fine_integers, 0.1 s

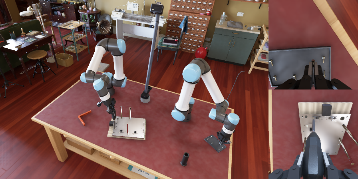R 505 -79 238, -11 32 -94, -94 -34 -1, 32. L 261 765 46, 0 0 -100, 62 79 0, 2. Camera 1371 488 1252, -72 -33 -61, -42 91 2
50542,-7889,23843,-23803,16718,4074,3193,26102,76505,4599,-10260,-29684,-41,161

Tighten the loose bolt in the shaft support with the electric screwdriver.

49567,-8245,24942,-23813,16736,4145,2227,26102,76507,4608,-10259,-29684,-36,0
